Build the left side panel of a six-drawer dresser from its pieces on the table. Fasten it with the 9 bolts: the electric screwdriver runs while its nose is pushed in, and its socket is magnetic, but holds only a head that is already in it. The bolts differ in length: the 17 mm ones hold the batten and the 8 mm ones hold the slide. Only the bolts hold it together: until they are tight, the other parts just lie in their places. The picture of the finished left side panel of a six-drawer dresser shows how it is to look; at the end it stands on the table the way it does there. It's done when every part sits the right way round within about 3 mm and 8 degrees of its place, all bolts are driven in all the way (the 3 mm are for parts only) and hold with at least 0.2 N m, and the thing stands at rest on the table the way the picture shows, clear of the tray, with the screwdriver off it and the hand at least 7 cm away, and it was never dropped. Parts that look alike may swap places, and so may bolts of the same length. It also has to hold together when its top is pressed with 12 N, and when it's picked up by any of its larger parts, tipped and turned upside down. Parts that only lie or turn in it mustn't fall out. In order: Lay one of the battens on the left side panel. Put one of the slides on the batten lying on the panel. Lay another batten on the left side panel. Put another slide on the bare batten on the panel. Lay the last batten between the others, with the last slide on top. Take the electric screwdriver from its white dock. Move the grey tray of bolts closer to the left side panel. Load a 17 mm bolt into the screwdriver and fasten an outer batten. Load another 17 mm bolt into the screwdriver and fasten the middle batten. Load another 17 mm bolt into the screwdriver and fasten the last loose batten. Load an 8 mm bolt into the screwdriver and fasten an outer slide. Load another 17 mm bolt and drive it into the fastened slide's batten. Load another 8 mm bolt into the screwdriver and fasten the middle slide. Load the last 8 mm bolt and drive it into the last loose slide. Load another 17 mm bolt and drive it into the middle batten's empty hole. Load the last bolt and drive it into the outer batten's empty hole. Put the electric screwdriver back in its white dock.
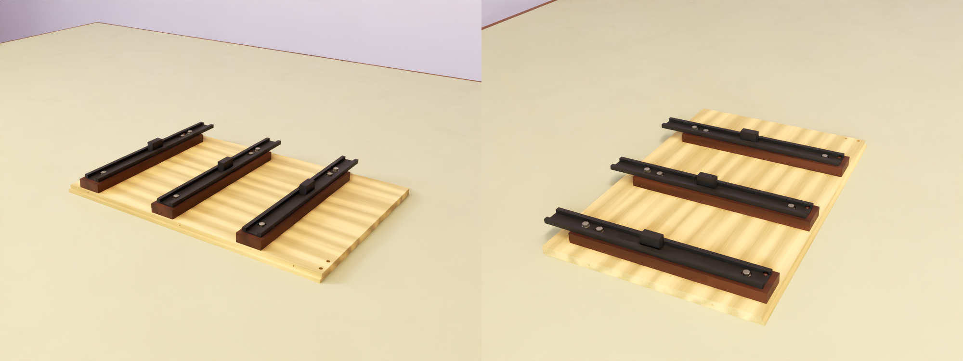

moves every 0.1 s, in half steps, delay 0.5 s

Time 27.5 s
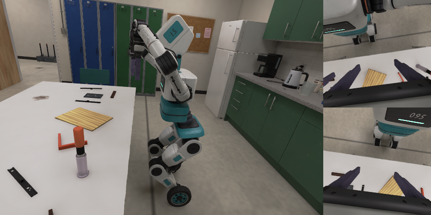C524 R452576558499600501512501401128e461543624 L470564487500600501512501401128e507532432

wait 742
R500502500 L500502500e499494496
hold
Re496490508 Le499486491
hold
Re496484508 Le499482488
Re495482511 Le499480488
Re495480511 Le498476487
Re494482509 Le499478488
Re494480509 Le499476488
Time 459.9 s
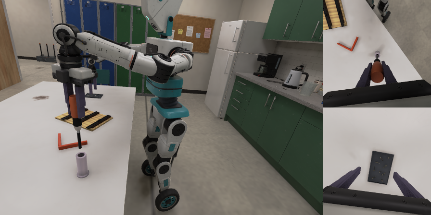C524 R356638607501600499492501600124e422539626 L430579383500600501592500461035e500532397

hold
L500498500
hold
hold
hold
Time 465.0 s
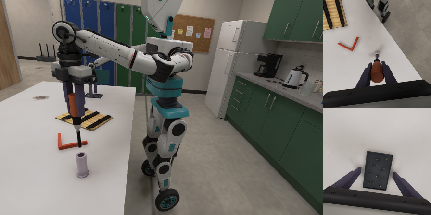C524 R356647608501600499493501600119e420543623 L430578382500600501592500461035e500532397

R500500500500500500461
hold
R500500500
hold
hold
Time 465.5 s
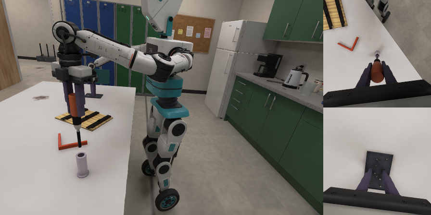C524 R356647608501600500493501600028e420543623 L430578382500600501592500461035e500532397

hold
hold
hold
hold
hold
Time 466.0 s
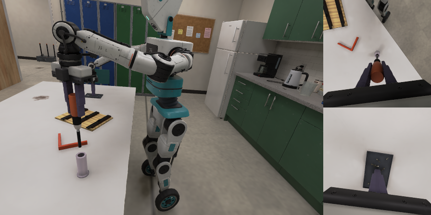C524 R356647608501600499493501600000e420543623 L430578382500600501592500461035e500532397

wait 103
R500496500
R500492500500500500514
R498488501500500500511
R498484501500500500537
R500484500
R502488499500500500540
R501494502500500500540
R501494502500500500540
R501494502500500500540
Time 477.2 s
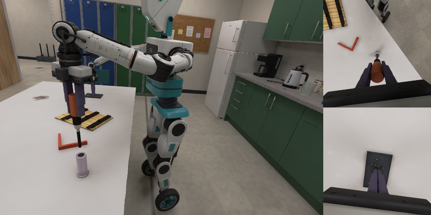C524 R356645608501600500493500600011e420542624 L430578382500600501592500461035e500532397

R500494500500500500540
R500494500500500500540
R498496501500500500540
R498496501500500500540
R500498500500500500532
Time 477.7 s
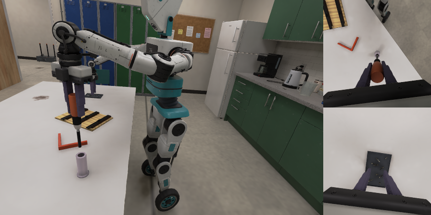C524 R356642608500600500493500600051e421541625 L430578382500600501592500461035e500532397

R500498500
hold
hold
R500500500
hold
